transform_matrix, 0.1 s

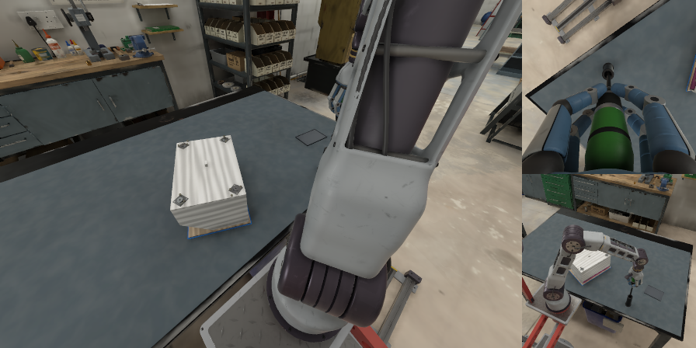R 554 -447 280, 0 0 -100, 49 87 0, 5, tips 19 -10 145, 18 11 145, -18 12 145, -18 -12 145. Base. Camera 292 138 570, 53 -45 -72, -65 -76 0
matrix: -0.873 0.488 0.003 0.554 0.488 0.873 -0.003 -0.447 -0.004 -0.001 -1.000 0.280; gripper: 0.005; thumb: 0.019 -0.010 0.145; index: 0.018 0.011 0.145; middle: -0.018 0.012 0.145; ring: -0.018 -0.012 0.145
base: 0.000 0.000 0.000

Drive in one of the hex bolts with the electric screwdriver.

matrix: -0.873 0.488 0.003 0.556 0.488 0.873 -0.003 -0.423 -0.004 -0.001 -1.000 0.287; gripper: 0.000; thumb: 0.016 0.014 0.131; index: 0.022 -0.026 0.118; middle: -0.014 -0.027 0.117; ring: -0.014 0.027 0.117
